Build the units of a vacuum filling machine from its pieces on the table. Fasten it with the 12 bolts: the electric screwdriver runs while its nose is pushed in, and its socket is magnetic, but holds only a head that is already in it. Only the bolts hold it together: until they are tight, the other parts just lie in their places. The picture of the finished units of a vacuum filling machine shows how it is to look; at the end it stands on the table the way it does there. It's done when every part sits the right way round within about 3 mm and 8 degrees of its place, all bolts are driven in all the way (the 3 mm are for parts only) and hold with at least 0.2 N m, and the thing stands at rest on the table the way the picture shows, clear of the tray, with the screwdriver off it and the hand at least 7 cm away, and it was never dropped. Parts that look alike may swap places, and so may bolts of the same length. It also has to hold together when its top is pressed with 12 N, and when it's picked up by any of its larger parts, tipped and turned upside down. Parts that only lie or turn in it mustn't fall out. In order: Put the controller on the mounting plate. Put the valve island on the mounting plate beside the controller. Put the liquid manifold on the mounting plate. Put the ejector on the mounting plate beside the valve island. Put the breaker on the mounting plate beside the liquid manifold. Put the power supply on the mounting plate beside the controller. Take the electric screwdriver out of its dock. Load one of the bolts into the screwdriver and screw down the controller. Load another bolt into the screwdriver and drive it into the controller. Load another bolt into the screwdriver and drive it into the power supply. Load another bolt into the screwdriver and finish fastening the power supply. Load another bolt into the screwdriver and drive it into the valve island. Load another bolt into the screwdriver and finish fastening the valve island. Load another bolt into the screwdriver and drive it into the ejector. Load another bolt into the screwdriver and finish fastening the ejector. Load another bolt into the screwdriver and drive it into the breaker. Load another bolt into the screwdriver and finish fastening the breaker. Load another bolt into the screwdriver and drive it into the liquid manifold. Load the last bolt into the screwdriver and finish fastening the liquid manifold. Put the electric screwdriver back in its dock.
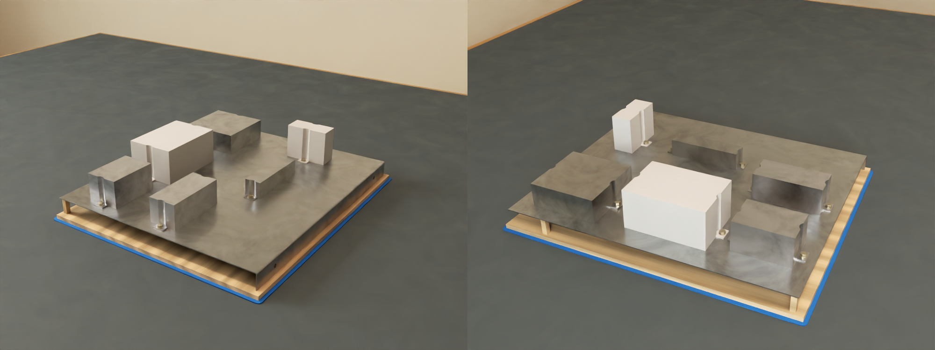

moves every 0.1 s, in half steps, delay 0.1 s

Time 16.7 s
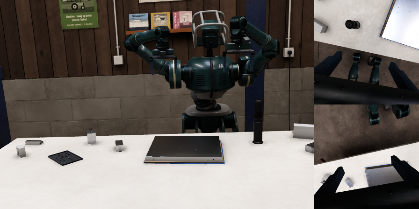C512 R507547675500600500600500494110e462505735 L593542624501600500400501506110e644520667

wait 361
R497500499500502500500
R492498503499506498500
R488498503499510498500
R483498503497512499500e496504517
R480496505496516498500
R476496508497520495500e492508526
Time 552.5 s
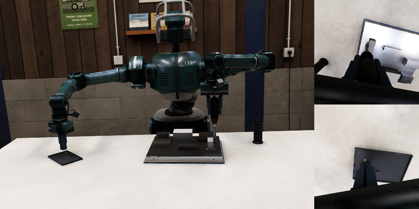C512 R388616595500600500589500455002e392550670 L556578574501600500401501513032e620531613

L502490499
hold
hold
L500500500
hold
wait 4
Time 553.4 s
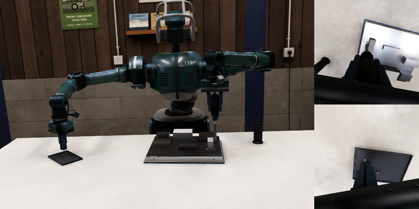C512 R388616595500600500589500455002e392550670 L557575574501600500401501513032e620530613

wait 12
R510498501501502497500 L500492500
R527498502502506492500 L498482501
R551494503506512482500 L489470505500498500500
R573486504507518472500 L474460511500496500500
R589482504511524468500 L453458522500494500500
R597484506513524464500 L429460534500490500500
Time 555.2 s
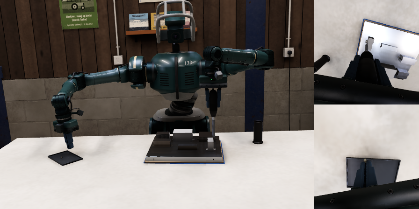C512 R398615595512599502585491447002e392550669 L554570575501600500401501511032e618528613

R600486506513524464500 L416464540500488500500e443468484
R600484506516524464500 L412468540500488500500
R600480506517524466500 L412470540498486501500
R602478505518522465500e503502489 L413468537498486501500
R602480510521522466500 L413468537500486500500e426468494
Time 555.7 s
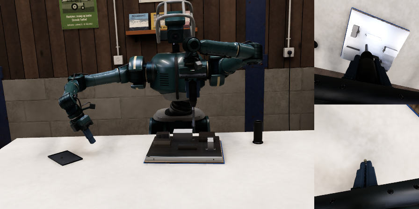C512 R424610597543590508565476428002e393552667 L533561585501600500400501500032e603520609

R601478511521520466500 L414470539500488500500
R600478509521520466500 L412470540501488502500
R600476506524520466500 L410470541501486502500
R599476505527518467500 L409468540500486500500
R597478506527516467500 L412472536498488501500
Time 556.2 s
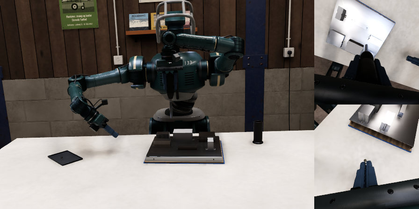C512 R451605599570570514541476412002e394554664 L510553596501600501401501488032e582513608

R597476508527514467500 L431486529498492501500
R598474510527514467500 L454500524500494500500
R598476510528512469500 L476508515
R594478508527510472500 L491508505
R581482506523508476500 L498506501
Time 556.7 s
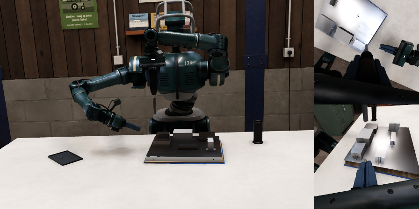C512 R477599601589541518524490403002e397560658 L494551603502600500402502480032e566510611

R565486507516506483500
R545492508508502490500
R522496505
R507500500
hold
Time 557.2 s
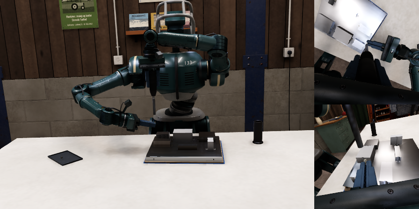C512 R492596603594527519520499402002e400565654 L493551603501600500402501481032e566511611

R500500500
hold
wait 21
R500494500500498500500
R500486500500496500500
R500476500500492500500
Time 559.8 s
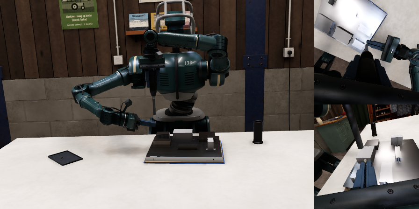C512 R492595603594527520521499402002e400565654 L493551603501600500402501481032e566511611

R498470501500490500500
R500472500500492500500e503484489
R500478500500496500500
R500484500
R498490501 L502500499500498500500
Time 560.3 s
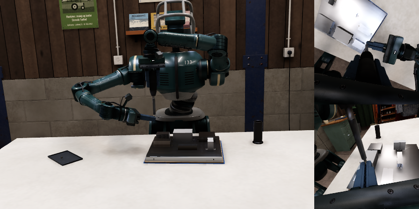C512 R492589603593527525526499404002e401562651 L493551603501600500402501481032e566510611

R497492499500504500500
R499496498500510500500 L500498500
R500498500499514498500
R498500501500514500500
hold
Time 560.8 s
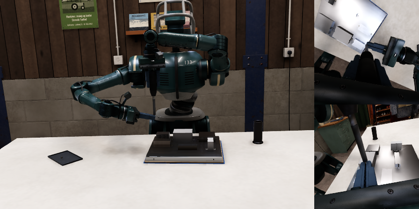C512 R492587603595527518519499402001e399561654 L493552603501600501402501480032e566511611

R500500500500502500500
R502500499500496500500
R500500500500490500500
R500500500500486500500
R500500500500486500500
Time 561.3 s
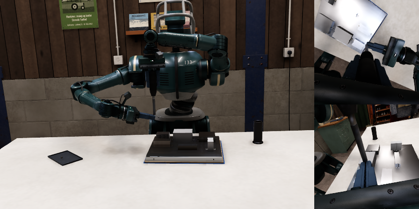C512 R492587603594527520521499402001e399561654 L493552603501600500402501480032e566510611

R500498500
R500498500500496500500
hold
hold
hold
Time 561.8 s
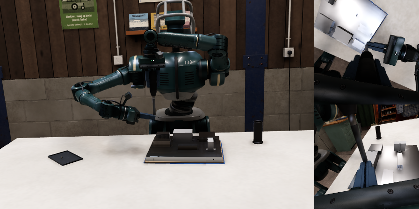C512 R492587603593527526527499404002e401561651 L493551603501600500402501480032e566510611

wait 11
R500500500500500500514
R500500500500500500507
hold
hold
hold
hold
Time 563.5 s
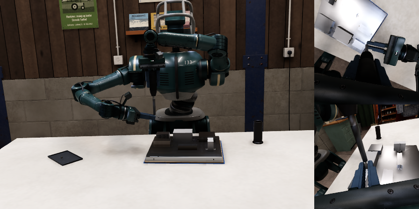C512 R492587603593527526527499404008e401561651 L493552603501600500402501480032e566510611

R496504500501500502500 L502494499
R490512499503502505500 L503488498500502500500
R470522493511506514500 L510494489500506500500
R443528488524512527500 L524512478500510500500
R418532485534518540500 L538532462500516500500
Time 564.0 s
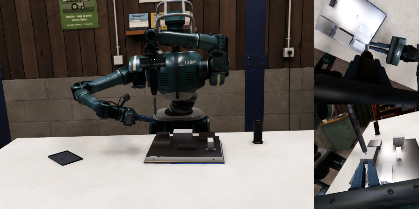C512 R489589602592530525525504403008e400561652 L494550602501600500402501482032e567510611

R405532483538524547500 L550548448501520502500
R401532484539528549500 L553556441500522500500
R399530485539530549500 L553558441500524500500
R397526486537534548500e490468514 L549560446500524500500
R398524488534538547500 L547562450500520500500e540532492
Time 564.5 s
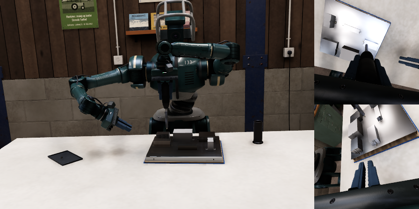C512 R464597598579558521494541409008e396553657 L507563589501600500400501500032e579519606

R397524486531542547500 L540558461500516500500
R397526486529544548500 L526550477499510498500
R396526484527546547505 L513536490
R395524482521548546500 L502518496
R393522484517550543500 L500504500
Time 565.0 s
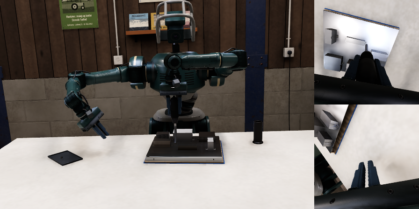C512 R434604594553584514437549440012e395548660 L515578580502600500401502512032e586527604

R393522484515552543497 L500500500
R393524484512554542500
R393522484507556542500e499488503
R393520484504556540500
R396520484500556538500
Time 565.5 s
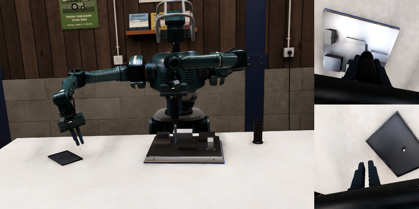C512 R406609590522597505404523485009e394546661 L515578580502600500401502512032e586527604

R412524486498548532500
R434528489496536524505
R463528493498522515500
R483520496
R499510498499502503497
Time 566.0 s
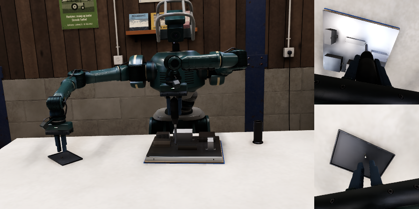C512 R389616587502600500402502518014e394546660 L515579580502600500401502512032e586527604

hold
hold
R500500500
hold
hold
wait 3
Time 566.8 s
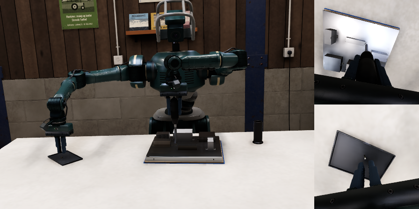C512 R389617587501600500402501519011e395546660 L515579580502600500401502512032e586527604

hold
hold
hold
hold
hold
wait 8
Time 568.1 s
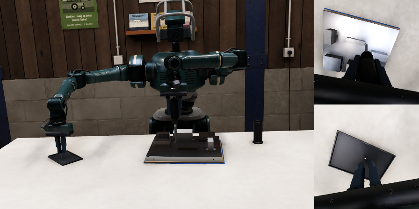C512 R389617587501600500402501519011e395546660 L515579580502600500401502512032e586527604

hold
hold
hold
hold
hold
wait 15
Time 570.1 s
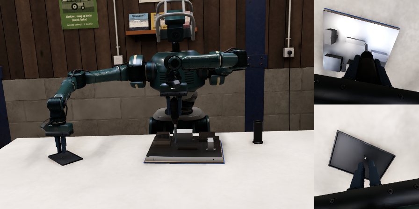C512 R389617587501600500402501519011e395546660 L515579580502600500401502512032e586527604

hold
hold
hold
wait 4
R500500500500502500500
R501502497500512500500 L501502502
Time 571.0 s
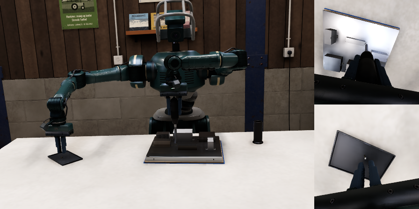C512 R389617587501600500402501519011e395546660 L515579580502600500401502512032e586527604

R502502496500526500503 L503504501
R502500496500544500500 L504508500
R502496496500558500500 L504508500
R502496496500564500500 L504510500
R502494496500564500497 L503508501
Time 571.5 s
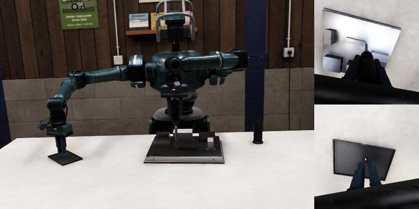C512 R389617586501600500412501548011e395546659 L516580580502600500401502512032e587527603

R501494497500564500500 L502508499
R501494494500566500500 L502506499
R501496494500566500500 L502506499
R501496494500566500500 L500506500
R501496494500566500500 L500506500
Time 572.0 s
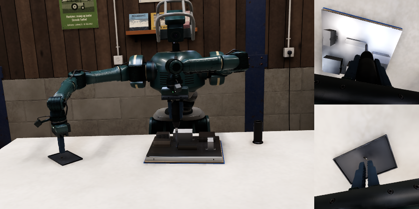C512 R390616585501600499449501586007e395546658 L516583580501600500401501512032e587529603

R501498494502566499500e503494493 L500506500
R504498495502566499503 L500506500
R504496495500566500493 L500506500
R502496496500566500500 L500508500
R501498494500564500500 L500510500
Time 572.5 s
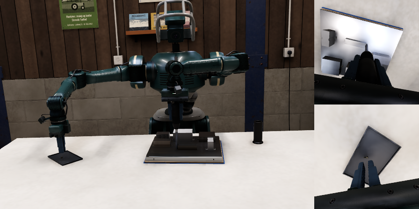C512 R391615583501600500514500599009e396546657 L516584580501600500401501512032e587530603

R501498494500564500500 L500510500
R502502496500556500500
R501512497500542500500 L500508500
R501518497500526500500
R501516497502512499500
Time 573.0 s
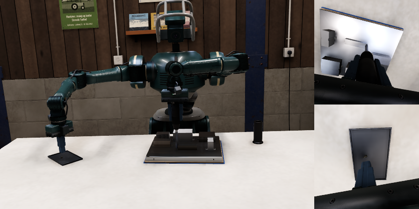C512 R391615582500600499562500579000e396546656 L516585580501600500401501512032e587530603

R501510497502504499500
hold
hold
hold
hold
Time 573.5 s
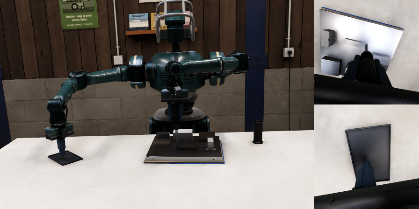C512 R391618581501600500566500575000e397547655 L516585580502600500401502512032e587530603

hold
hold
hold
hold
hold
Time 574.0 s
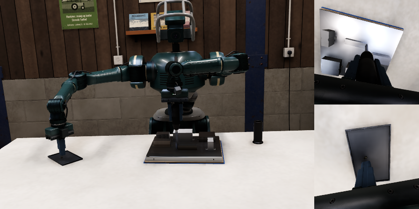C512 R391617581501600500566500575000e397547655 L516585580502600500401502512032e587530603

hold
hold
hold
hold
hold
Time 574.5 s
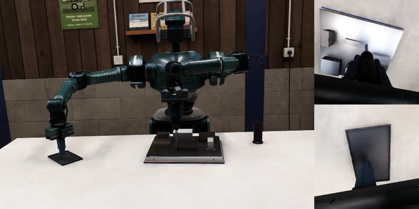C512 R391617581501600500566500575000e397547655 L516585580502600500401502512032e587530603

hold
hold
hold
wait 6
R497502502
R493504504
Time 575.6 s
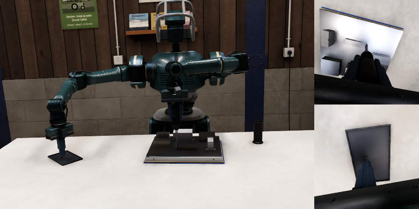C512 R391617581501600500566500575000e397547655 L516585580502600500401502512032e587530603

R487508510 L500508500
R484508512
R486510511 L500508500
R491510505 L500508500
R496510500 L500510500
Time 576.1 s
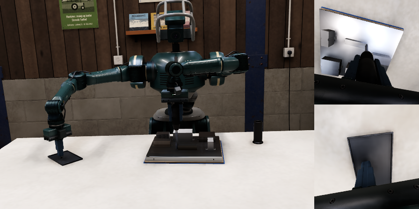C512 R388619584501600500566500575000e396548657 L516585580502600500401502512032e587530603

R499510498 L501510502
R500508500
hold
R501506502
R506504501500498500500
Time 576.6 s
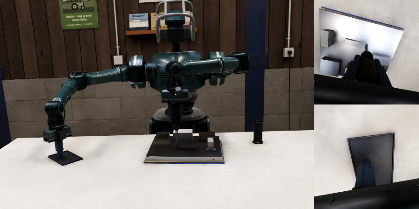C512 R388621584501600500566500575000e396548656 L516586580501600499401501512032e587530603

R509504499 L500508500
R512504497
R515506498
R517506497
R515506498
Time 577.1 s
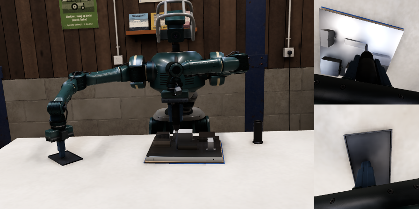C512 R390620584501600499565500576000e396548657 L516586580501600499401501512032e587530603

R514504496
R511506498
hold
R503502501
R500496500500500500514
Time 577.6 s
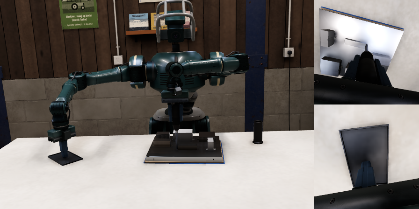C512 R393621583501600499565500576000e396548656 L516586580501600500401501512032e587530603

R502490499500490500506
R502484499500478500507e500488500
R500488500500460500500
R499494498500444500500
R497500499500436500500
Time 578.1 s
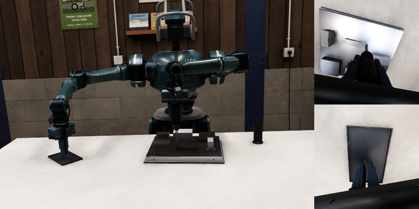C512 R393618583501600499547500588006e396546656 L516586580501600500401501512032e587530603

R499500498500434500500
R497500499500434500500
R499500498500432500500
R499500498500432500500
R499500498500432500500
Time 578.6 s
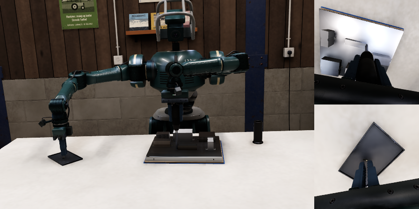C512 R393618583501600500488500599006e396547656 L516586580501600500401501512032e587530603

R499500498500434500500
R499502498500432500500
R499502498497432499500
R499500498497432499500
R499500498500434500500e501494497
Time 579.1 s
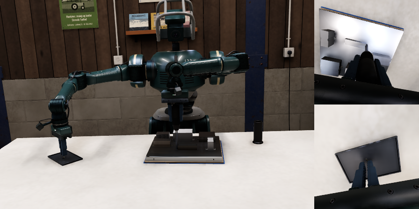C512 R392618583501600499432501574006e396548656 L516586580501600500401501512032e587530603

R499500498500432500500
R501500497500432500500
R499500498500434500500
R499500498500434500500
R499500498500432500500
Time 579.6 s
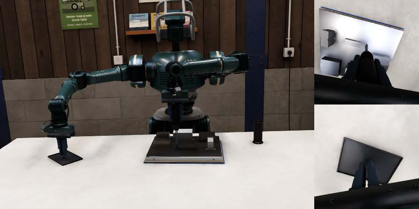C512 R391618583501600500402501521006e396547655 L516586580501600500401501512032e587530603

R501500497500432500500
R500500496500432500500
R498502497500432500500
R496500498500432500500
R497500499497432499500
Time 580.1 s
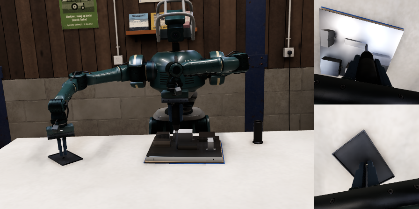C512 R391618582501600501406501465006e397548655 L516586580501600500401501512032e587530603

R499500498497434499500
R497500499500434500500
R499502498500432500500e501494494
R499502498500432500500
R499500498500432500500
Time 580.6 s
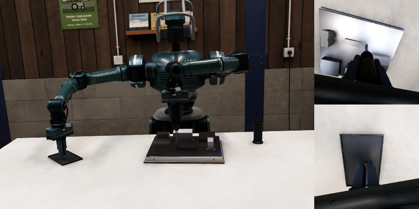C512 R390618582501600500444501417006e397548655 L516586580501600500401501512032e587530603

R499500498500432500500
R499500498500432500500
R499500498500432500500
R499500498500434500500
R499500498500434500500
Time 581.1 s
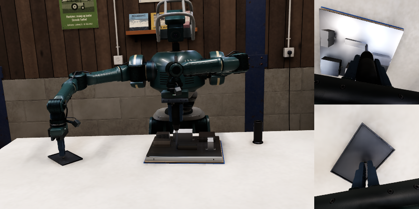C512 R390618581501600500510500401006e397548654 L516586580501600500401501512032e587530603

R499500498500432500500
R499500498500432500500
R499500498500432500500
R499502498500432500500
R499502498500434500500
